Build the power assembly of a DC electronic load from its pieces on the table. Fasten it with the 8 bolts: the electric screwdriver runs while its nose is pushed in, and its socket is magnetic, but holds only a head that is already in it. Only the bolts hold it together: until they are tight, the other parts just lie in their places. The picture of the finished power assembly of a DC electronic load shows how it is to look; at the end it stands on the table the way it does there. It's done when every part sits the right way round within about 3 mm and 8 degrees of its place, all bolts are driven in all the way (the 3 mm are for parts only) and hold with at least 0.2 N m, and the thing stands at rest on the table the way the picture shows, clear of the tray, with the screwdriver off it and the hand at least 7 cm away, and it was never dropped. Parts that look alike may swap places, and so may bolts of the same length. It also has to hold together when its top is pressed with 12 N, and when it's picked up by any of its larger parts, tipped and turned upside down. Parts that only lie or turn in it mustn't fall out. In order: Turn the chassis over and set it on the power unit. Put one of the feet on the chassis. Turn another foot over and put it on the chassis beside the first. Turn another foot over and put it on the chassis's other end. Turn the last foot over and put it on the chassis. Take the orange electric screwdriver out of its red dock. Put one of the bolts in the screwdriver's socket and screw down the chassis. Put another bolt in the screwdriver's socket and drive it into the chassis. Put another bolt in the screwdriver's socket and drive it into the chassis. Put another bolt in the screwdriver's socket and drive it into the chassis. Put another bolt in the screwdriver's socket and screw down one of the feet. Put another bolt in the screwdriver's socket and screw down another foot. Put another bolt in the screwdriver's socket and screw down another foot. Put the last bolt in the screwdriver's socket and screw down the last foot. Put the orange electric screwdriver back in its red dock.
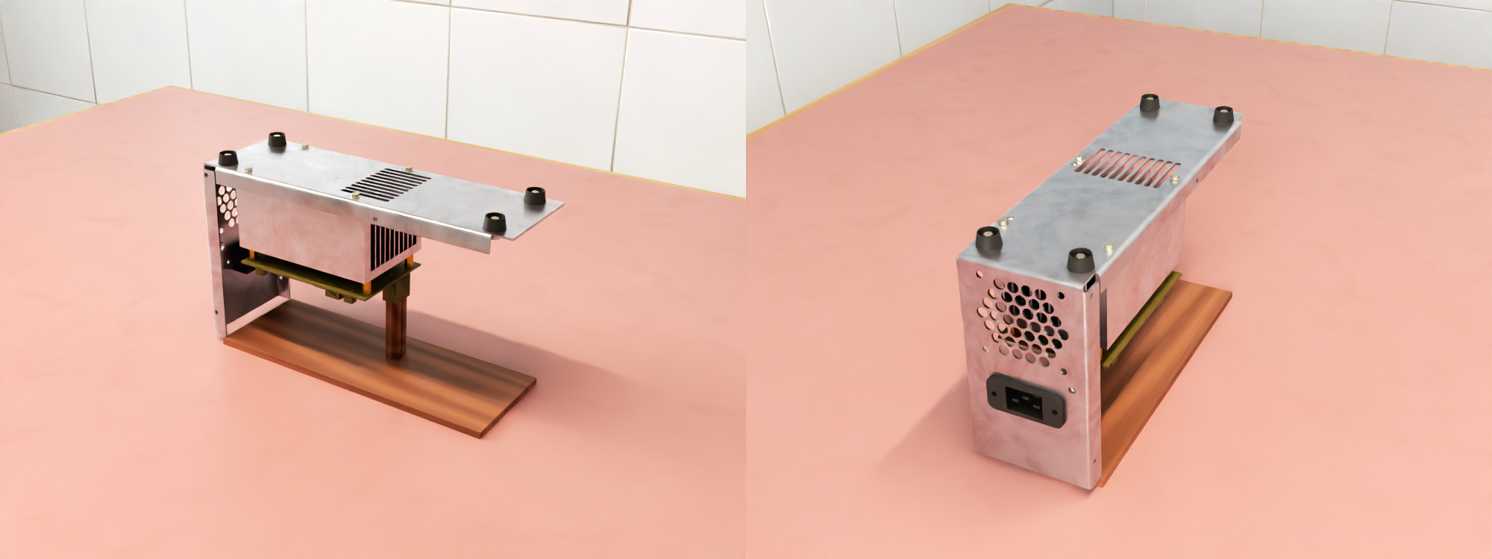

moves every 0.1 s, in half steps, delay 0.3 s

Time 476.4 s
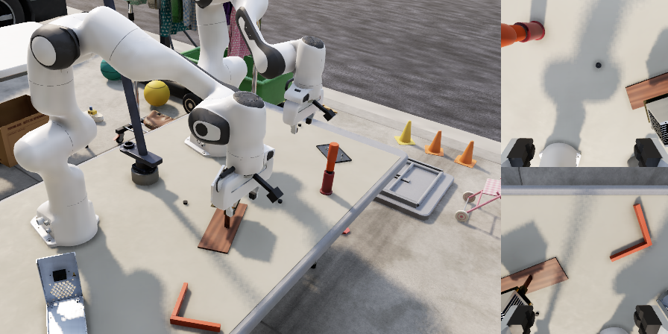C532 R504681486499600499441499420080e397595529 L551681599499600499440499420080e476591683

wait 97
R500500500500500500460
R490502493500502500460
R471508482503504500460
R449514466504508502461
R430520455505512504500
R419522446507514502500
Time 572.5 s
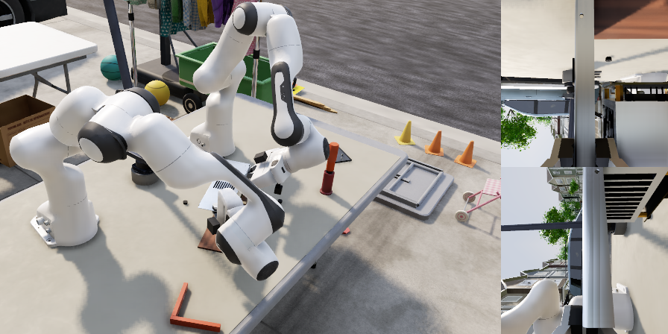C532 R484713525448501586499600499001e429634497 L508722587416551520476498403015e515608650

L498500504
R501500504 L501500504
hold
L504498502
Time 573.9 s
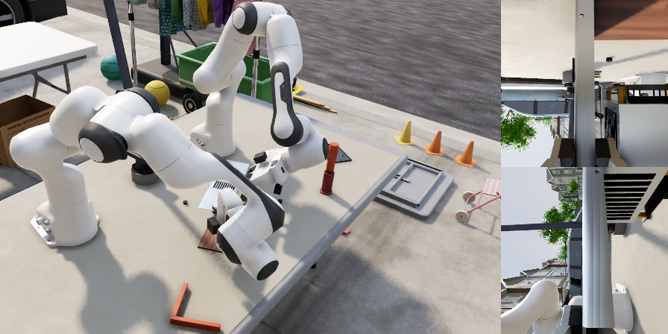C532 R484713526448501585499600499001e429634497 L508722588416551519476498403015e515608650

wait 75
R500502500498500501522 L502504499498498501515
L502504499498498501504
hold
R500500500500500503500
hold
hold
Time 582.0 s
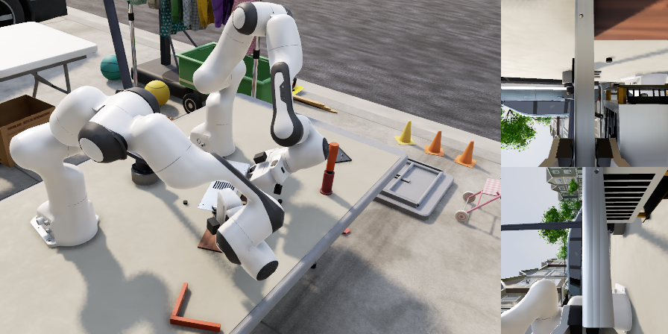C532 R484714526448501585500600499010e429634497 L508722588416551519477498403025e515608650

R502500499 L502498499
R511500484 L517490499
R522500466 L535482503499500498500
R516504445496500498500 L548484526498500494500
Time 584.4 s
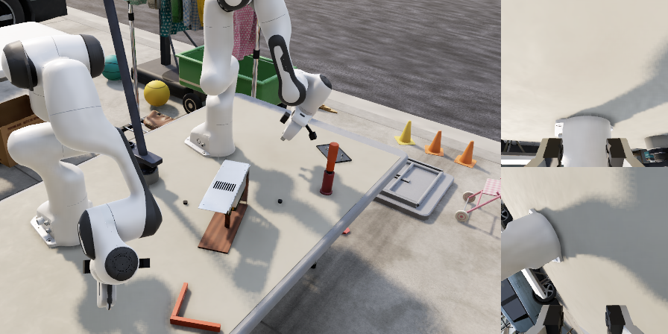C532 R411728475463569562511569429033e393601507 L545729673455589508476497403034e494592682

R395520472469508489500 L539520601498500481500
R395518472469508489500 L538522602498500481500
R397518471469510489500 L538520602497500480500
R396518469467510487500 L538518602497500480500
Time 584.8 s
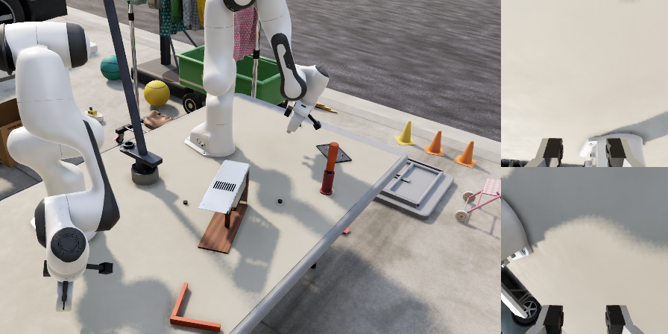C532 R390732469471584546512551415033e382595514 L553732695468594506475497403034e495592686

R396520469467510487500 L534518600498500481500
R396518469469510486500 L534518600498500481500
R397518468470510487500 L537518600497498480500
R399520467472512486500 L538520602497498480500
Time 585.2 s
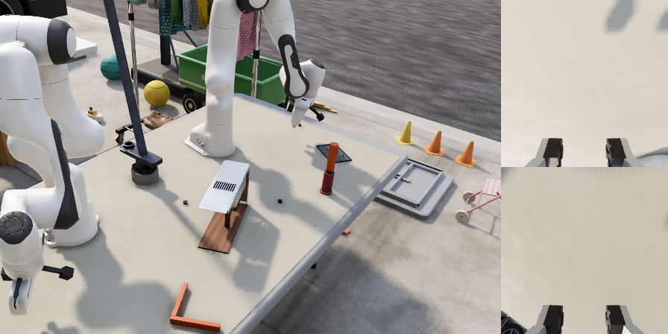C532 R368736463483594528509530405033e373594518 L561736715480598503475498403034e503594691

R400524468472512486500 L537524598498500481500
R415534474476510488500 L531536580498500484500
R437548483482506493500 L523548556499500488500
R467554490490504497500 L512554531
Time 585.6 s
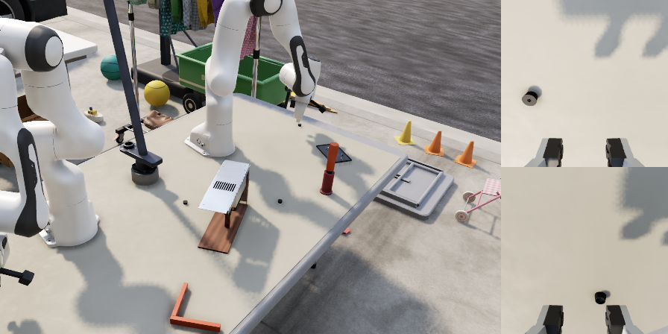C532 R347740457495599509504510401033e368595514 L568740736493600500475498403034e512598696

R486550495 L505548514
R499532498 L501532502
hold
L500502500500500497500
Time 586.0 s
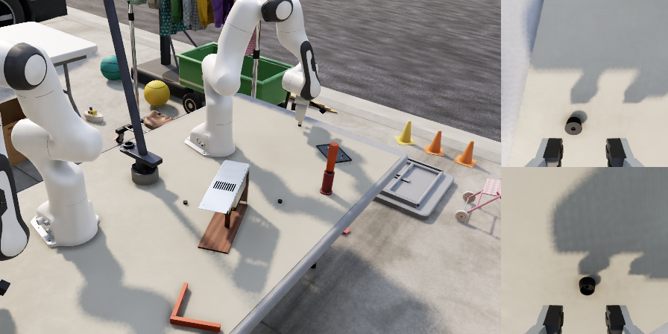C532 R336749454500600499501499400033e362601502 L572749747499600499474498403034e522606704

hold
L500500500
hold
hold
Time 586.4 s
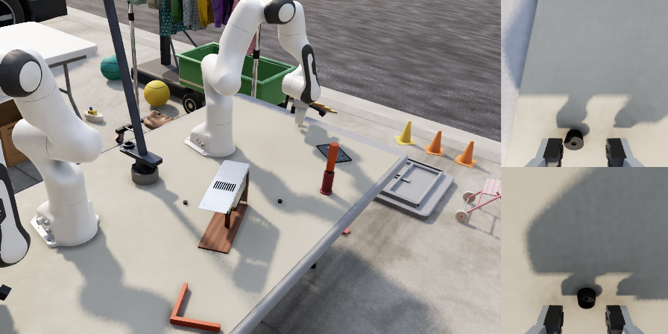C532 R336752454500600499501499400033e361603497 L571752747500600499474499403034e525608706

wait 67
R502504499
R502508499
R502510499
R502508499
R502506499
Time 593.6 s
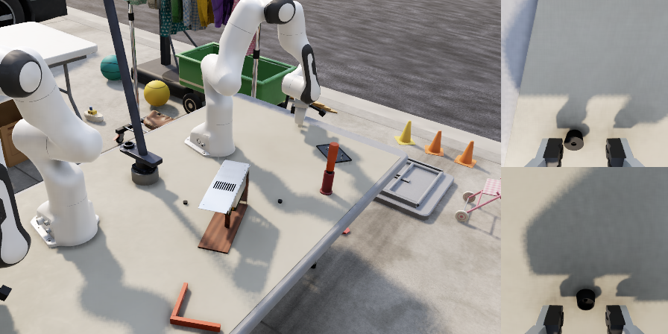C532 R336752453499600499501499400033e361604497 L572752747500600499474499403034e525608706

R502504499
R500504500
hold
hold
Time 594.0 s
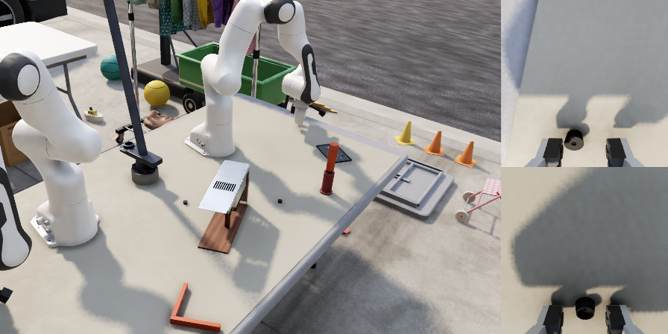C532 R336754453500600499501499400033e360605495 L572752747500600499474499403034e525608706

hold
R500500500500500500466
hold
hold
hold
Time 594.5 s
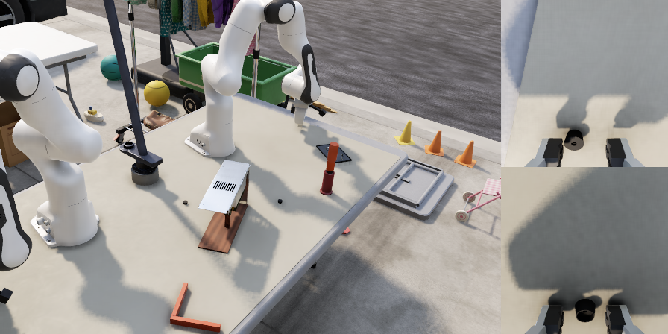C532 R336754453499600499500499400033e359605495 L572752747500600499474499403034e525608706

hold
hold
hold
hold
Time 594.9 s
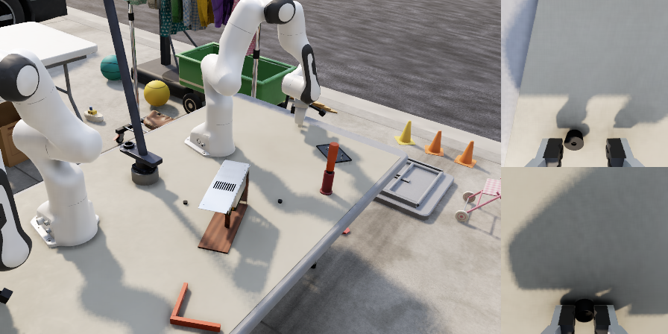C532 R336754453499600499501499400015e360605495 L572752747500600499474499403034e525608706

R502490499
R506468495
R526450491
R560452489
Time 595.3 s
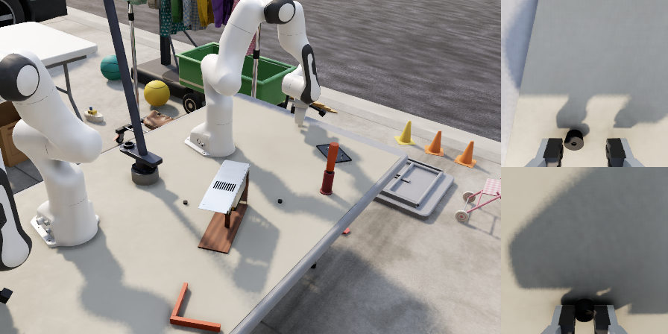C532 R336754453500600499500499400014e360605495 L572752747500600499474499403034e525608706

R586460487
R599466487
R602468485
R607468486
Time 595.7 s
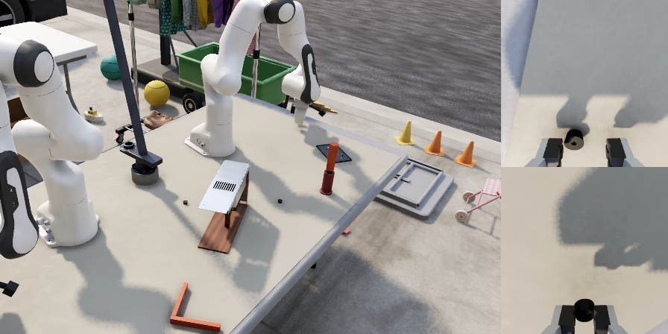C532 R345745451499600498500498400014e365600503 L572752747500600499474499403034e525608707

R610468486
R610470492
R608472500
R606470507
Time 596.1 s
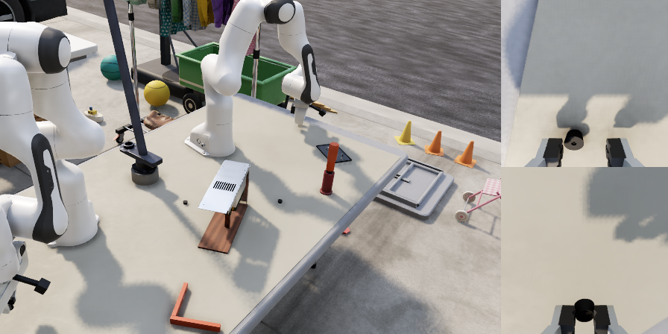C532 R366739449499600499500499400014e372596511 L572752747500600499474499403034e525608706

R606468517
R607470524
R606470533
R603472539
